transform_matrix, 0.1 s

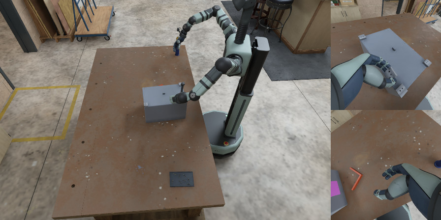R 521 -190 245, -6 86 -50, 63 -36 -69, 42, tips 13 12 105, 20 66 105, 5 67 105, -8 34 56. L 415 403 249, -24 -75 -61, -91 -5 41, 27, tips 12 -17 105, 20 -57 106, 5 -57 105, -9 -35 48. Base. Camera 292 1410 1251, 13 -65 -75, -98 -20 0
right matrix: 0.772 0.633 -0.063 0.521 0.362 -0.356 0.862 -0.190 0.523 -0.688 -0.504 0.245; gripper: 0.042; thumb: 0.013 0.012 0.105; index: 0.020 0.066 0.105; middle: 0.005 0.067 0.105; ring: -0.008 0.034 0.056
left matrix: 0.342 -0.909 -0.238 0.415 -0.656 -0.050 -0.753 0.403 0.673 0.413 -0.613 0.249; gripper: 0.027; thumb: 0.012 -0.017 0.105; index: 0.020 -0.057 0.106; middle: 0.005 -0.057 0.105; ring: -0.009 -0.035 0.048
base: 0.000 0.000 0.000

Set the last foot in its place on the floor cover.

right matrix: 0.832 0.553 -0.045 0.517 0.244 -0.292 0.925 -0.156 0.498 -0.781 -0.378 0.244
left matrix: 0.310 -0.918 -0.249 0.438 -0.599 0.015 -0.801 0.357 0.739 0.397 -0.545 0.267; gripper: 0.012; thumb: 0.012 -0.025 0.103; index: 0.020 -0.053 0.104; middle: 0.006 -0.052 0.104
